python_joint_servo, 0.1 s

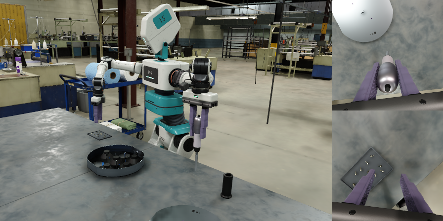R joints 101 42 -114 108 -89 72 -78, 439 -193 851, 2 -2 -100, -61 -79 0, 59. L joints 114 74 -85 31 -112 110 -29, 325 756 1049, 0 1 -100, 31 -95 -1, 36. Torso joints 343. Base. Camera 932 1531 1409, -49 -83 -27, -86 50 3
right.servo_j([1.759, 0.732, -1.994, 1.891, -1.560, 1.256, -1.353])
right.gripper.move(0.059)
left.servo_j([1.994, 1.299, -1.480, 0.543, -1.952, 1.917, -0.499])
left.gripper.move(0.036)
torso.move(0.343)
base.move(0.000, 0.000, 0.000)

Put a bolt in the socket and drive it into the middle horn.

right.servo_j([1.722, 0.715, -1.999, 1.870, -1.601, 1.217, -1.724])
right.gripper.move(0.051)
left.servo_j([1.970, 1.311, -1.465, 0.566, -1.945, 1.913, -0.487])
left.gripper.move(0.000)
torso.move(0.350)
